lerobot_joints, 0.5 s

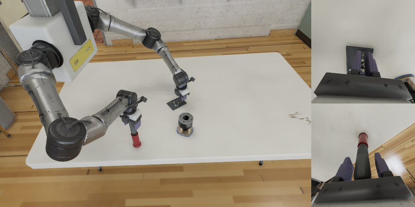R joints 81 47 -111 125 68 -72 9, 375 -190 195, -1 -1 -100, 96 -28 -1, 56. L joints 61 25 -95 67 62 -65 92, 584 194 45, 10 10 -99, 66 -75 -1, 13. Torso joints 441. Base. Camera 669 -725 940, -20 67 -72, 97 23 -6
{"right_j1.pos": 80.5, "right_j2.pos": 46.9, "right_j3.pos": -111.1, "right_j4.pos": 125.2, "right_j5.pos": 68.2, "right_j6.pos": -72.0, "right_j7.pos": 9.2, "right_grip.pos": 60, "left_j1.pos": 60.9, "left_j2.pos": 25.5, "left_j3.pos": -94.6, "left_j4.pos": 66.6, "left_j5.pos": 62.4, "left_j6.pos": -64.8, "left_j7.pos": 91.8, "left_grip.pos": 14, "t1.pos": 440.7, "forward.pos": 0.0, "left.pos": 0.0, "turn_left.pos": 0.0}

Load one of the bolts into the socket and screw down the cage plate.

{"right_j1.pos": 80.1, "right_j2.pos": 46.9, "right_j3.pos": -111.2, "right_j4.pos": 124.9, "right_j5.pos": 67.7, "right_j6.pos": -71.7, "right_j7.pos": 9.1, "right_grip.pos": 17, "left_j1.pos": 60.9, "left_j2.pos": 25.5, "left_j3.pos": -94.6, "left_j4.pos": 66.6, "left_j5.pos": 62.4, "left_j6.pos": -64.8, "left_j7.pos": 91.8, "left_grip.pos": 14, "t1.pos": 440.7, "forward.pos": 0.1, "left.pos": -0.1, "turn_left.pos": 0.0}
